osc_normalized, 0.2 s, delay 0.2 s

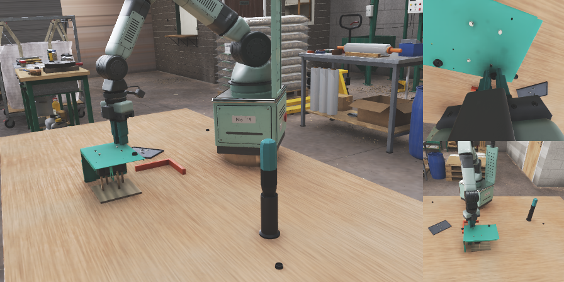R 350 287 139, 0 -1 -100, 95 -32 0, 15. Camera -294 1335 479, 30 -91 -29, -95 -30 -5

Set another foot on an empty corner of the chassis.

[0.000, 0.000, -0.009, 0.000, 0.000, 0.000, 0.72]
